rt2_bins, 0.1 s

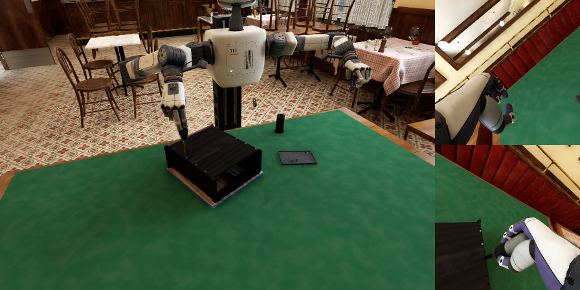R 599 -398 1030, 1 4 -100, 97 -26 0, 25, tips 15 22 124, 24 61 125, 7 64 125, -10 43 56, -22 42 51. L 559 338 1024, 48 -13 -87, -84 23 -50, 5, tips 18 -32 106, 18 -62 108, 6 -44 74, -10 -40 66, -22 -39 59. Base. Camera 1361 -492 1441, -80 22 -55, 29 96 -4

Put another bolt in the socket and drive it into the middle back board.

0 128 128 128 128 128 128 226 128 128 128 128 128 128 128 128 128 128 128 128 128 128 128 128 128 128 128 128 128 241 128 128 128 128 128 128 128 128 128 128 128 128 128 128 128 128 128 128
